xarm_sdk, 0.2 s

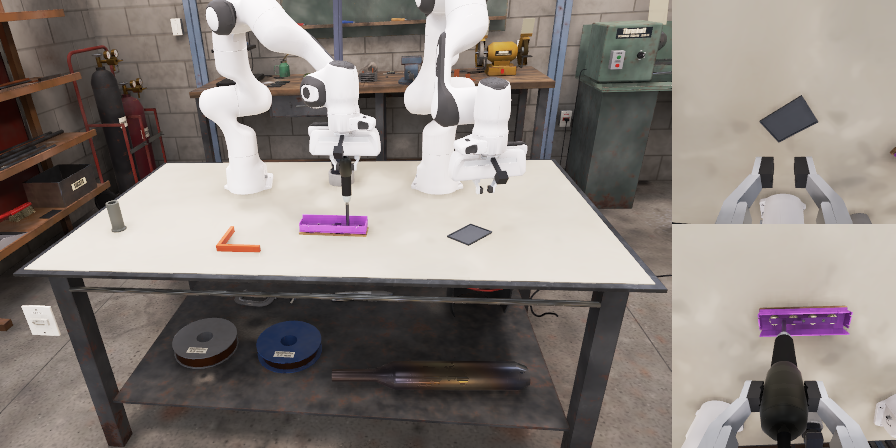R 435 72 216, 3 -1 -100, -7 -100 0, 35. L 498 458 170, -1 0 -100, 23 -97 0, 18. Camera 1770 240 674, -89 -14 -43, -13 99 -5
right.set_servo_cartesian([435.2, 72.0, 216.3, 179.7, -1.5, -4.0])
right.set_gripper_position(372)
left.set_servo_cartesian([498.4, 458.1, 169.7, -179.9, 0.3, 13.0])
left.set_gripper_position(189)

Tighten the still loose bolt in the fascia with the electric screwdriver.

right.set_servo_cartesian([434.9, 71.2, 211.3, 179.4, -1.7, -4.1])
right.set_gripper_position(4)
left.set_servo_cartesian([498.4, 458.3, 169.6, -179.9, 0.3, 13.0])
